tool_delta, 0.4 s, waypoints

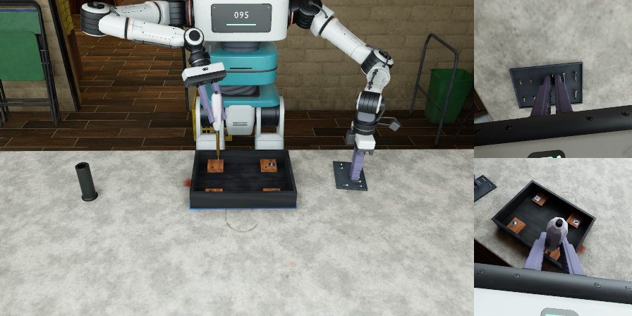R -61 593 1116, 30 77 -57, -89 0 -46, 28. L 381 766 1049, 0 100 0, -7 0 -100, 9. Base. Camera 781, 0 56 83, 100 0 0

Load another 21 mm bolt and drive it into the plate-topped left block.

R497500503500500500472 L500500501500500499491 B500500500
